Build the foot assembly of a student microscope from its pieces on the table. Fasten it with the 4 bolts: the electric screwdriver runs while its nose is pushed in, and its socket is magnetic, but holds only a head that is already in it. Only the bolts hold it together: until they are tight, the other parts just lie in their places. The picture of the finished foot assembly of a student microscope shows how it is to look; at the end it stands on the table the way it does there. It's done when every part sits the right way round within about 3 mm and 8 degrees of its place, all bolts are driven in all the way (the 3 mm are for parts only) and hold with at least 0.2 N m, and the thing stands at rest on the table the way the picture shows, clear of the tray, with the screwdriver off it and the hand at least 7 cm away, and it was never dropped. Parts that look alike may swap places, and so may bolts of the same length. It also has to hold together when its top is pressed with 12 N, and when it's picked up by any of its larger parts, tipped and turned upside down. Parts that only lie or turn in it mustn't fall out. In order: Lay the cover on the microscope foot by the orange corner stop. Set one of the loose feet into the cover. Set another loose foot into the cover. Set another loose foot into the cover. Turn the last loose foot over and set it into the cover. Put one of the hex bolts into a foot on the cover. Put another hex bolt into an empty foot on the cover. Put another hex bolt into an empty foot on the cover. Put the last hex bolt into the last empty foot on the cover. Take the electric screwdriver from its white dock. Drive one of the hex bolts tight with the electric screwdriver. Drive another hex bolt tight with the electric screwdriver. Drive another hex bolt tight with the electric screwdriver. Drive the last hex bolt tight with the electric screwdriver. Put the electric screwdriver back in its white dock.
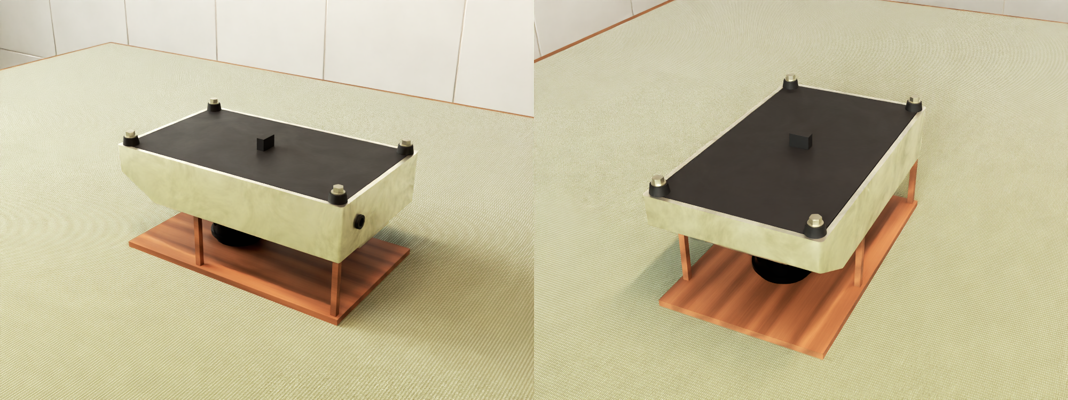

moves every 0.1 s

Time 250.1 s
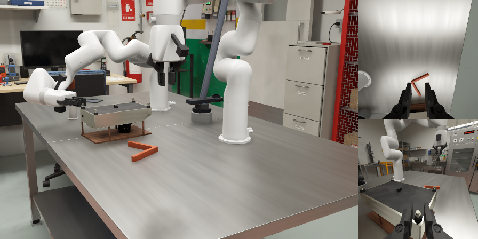C513 R403574635589504454454499411021e430527705 L494539538500600500413500451025e566468616

hold
hold
Re503504497
hold
hold
hold
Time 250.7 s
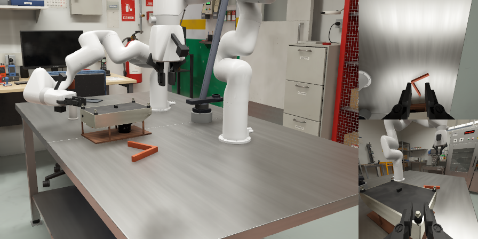C513 R403574635589504454454499411021e431528704 L494539538500600500413500451025e566468616

hold
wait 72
R499498501
R495495502
R489489506501500501531
R483482512502499505500
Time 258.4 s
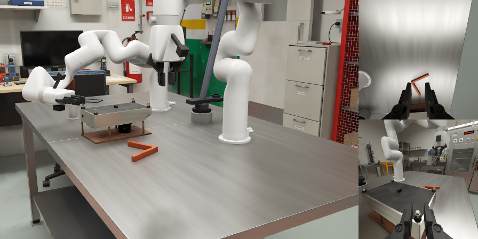C513 R401572636589505454454500411021e430527705 L493539538500600500413500451025e566468616

R480477517502497509500
R480476523503495514500
R482480528504494517500
R484481531504493518500
R486483532505493518500
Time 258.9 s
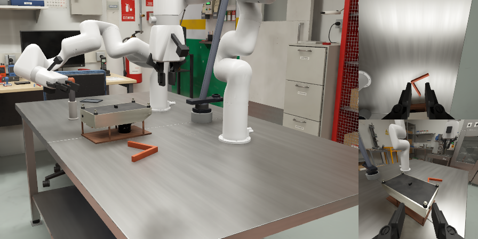C513 R392561649588529462462494408053e428520709 L494539538500600500413500451025e566468616

R486484535505494518500
R489484535505493518500
R489487537505493518500
R490487536505493518500
R490488537505493518500
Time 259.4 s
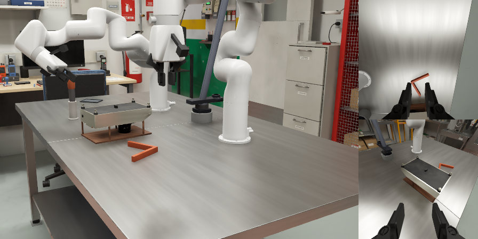C513 R385554667577558474474492404052e433511709 L494539538500600500413500451025e566468616

R491489537506493518500
R491490537506493518500
R491490539505493519500
R491492539505494518500e531469503
R492492539505494518500e535449521
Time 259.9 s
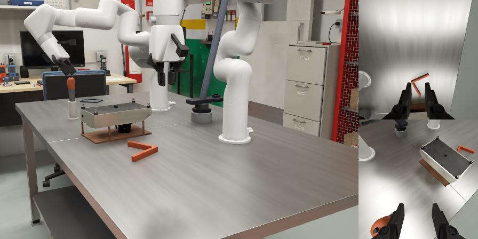C513 R381549687557581487487493401052e445502707 L493539538500600500413500451025e566468616

R491495541506493519500e536444533
R494501537506492518500e536452534
R495505533505493516500e531463532
R496509525504496512500e522476524
R499511513503497507500
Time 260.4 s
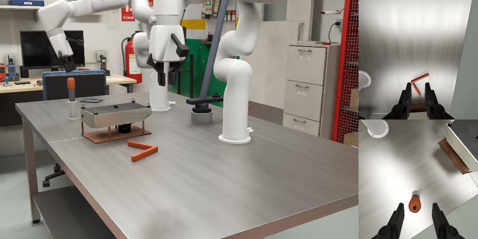C513 R377549705534594498497498400052e459480723 L494539538500600500413500451025e566468616

R501510504
hold
hold
hold
hold
hold
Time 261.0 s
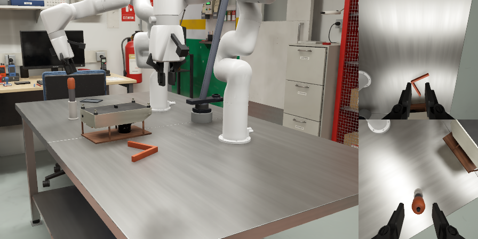C513 R377551706531595500499500400052e461480723 L493539538500600500413500451025e566468616

hold
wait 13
R499504500
R499515500500500501500
R499525500
R500528499
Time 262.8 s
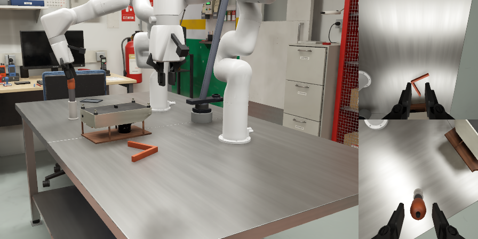C513 R377558706531595500499500400052e461481722 L494539538500600500413500451025e566468616

R499525500
R500522500
R500518500
R500514500
R499509501
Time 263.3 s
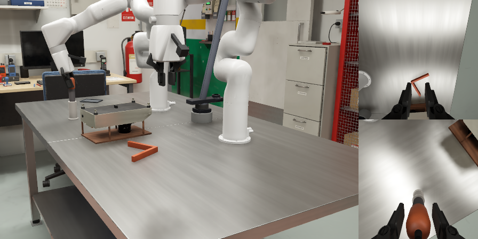C513 R376568706531595500499500400052e459481722 L494539538500600500413500451025e566468616

R500506500
R501504499500499500460
R500501500500500500460
R499500500500500501460
hold
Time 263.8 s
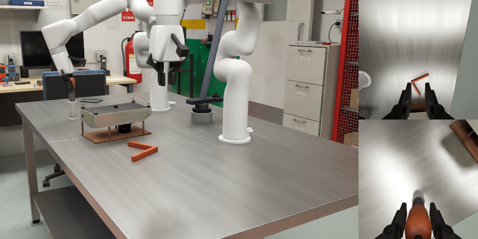C513 R376569706530595500499500400038e459481723 L494539538500600500413500451025e566468616

R500500500500500500460
R500500500500500500466
hold
hold
hold
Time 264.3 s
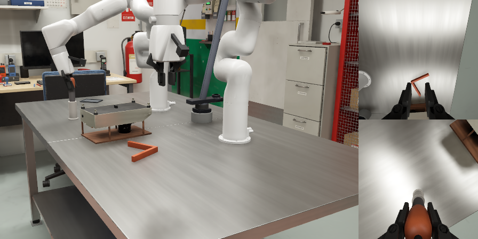C513 R376569706530595500499500400034e459481723 L494539538500600500413500451025e566468616

hold
hold
hold
hold
Re498497506
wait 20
R500498500
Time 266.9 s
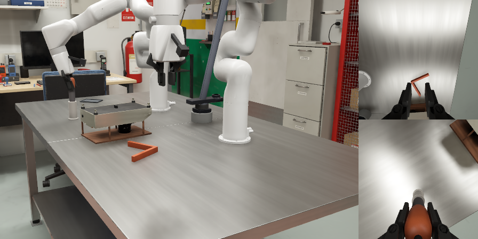C513 R376569706530595500499500400034e458480724 L494539538500600500413500451025e566468616

R500494500
R500485500
R500474500
R499462500
R500454501
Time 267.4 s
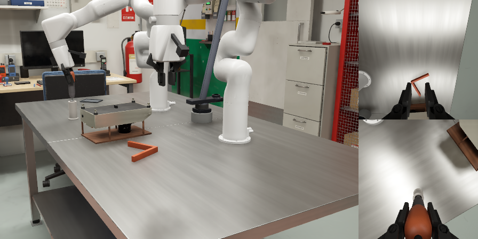C513 R377560706530595500499500400034e460478727 L494539538500600500413500451025e566468616

R504452497500501499500
R511456494500503499500
R523464487500505500500
R535470482500507500500
R542480480500508499500e512481563
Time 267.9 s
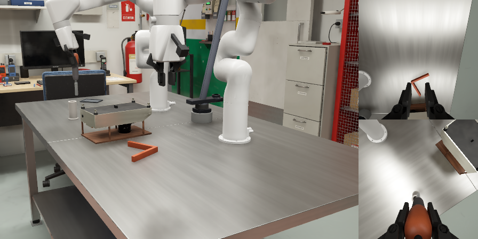C513 R385539701530596497492500400034e466472738 L494539538500600500413500451025e566468616

R541488481500508499500e487488589
R538491481500508499500
R543489476499507500500
R547487473499508501500
R547488477499510500500
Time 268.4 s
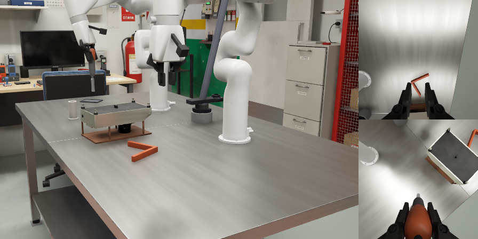C513 R407534690529596493477500403034e460470773 L494539538500600500413500451025e566468616

R549490476500509499500e503503520
R549491476500509500500
R548492475500509500500e505501510
R547494475499509500500
R549496475500509499500
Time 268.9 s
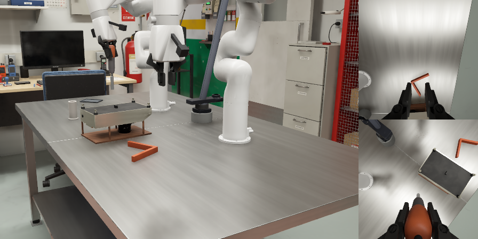C513 R432530678527595488462500408034e462471781 L494539538500600500413500451025e566468616

R547497476500509499500e505499501
R543498478499508500500
R533500483499506500500
R524502487499505500500
R512504493
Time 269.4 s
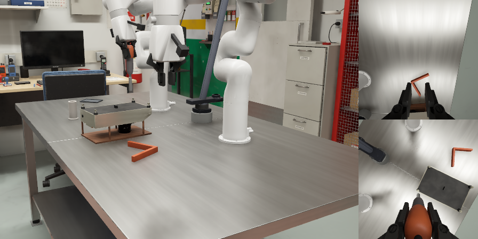C513 R452530668526595485450500413034e463471781 L494539538500600500413500451025e566468616

R506504497
hold
R500500500
hold
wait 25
R500501500
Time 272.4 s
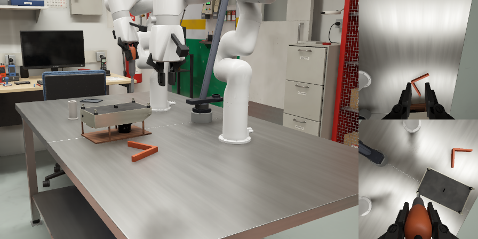C513 R453531667526595484449499414034e463471781 L494539538500600500413500451025e566468616

R500505499501500499500
R499508499501500498500
R499509499501500498500
R498508499
R499507499501500499500
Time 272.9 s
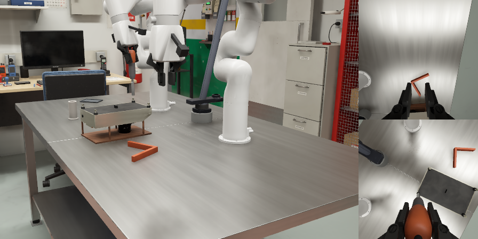C513 R453535666528595485449502414034e463471779 L494539538500600500413500451025e566468616

R499505500
R499502500
R499501500
R500500500
hold
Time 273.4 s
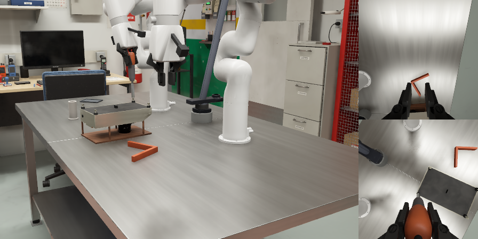C513 R453537666528595486449502414034e463471778 L494539538500600500413500451025e566468616

hold
hold
Re461513509
hold
hold
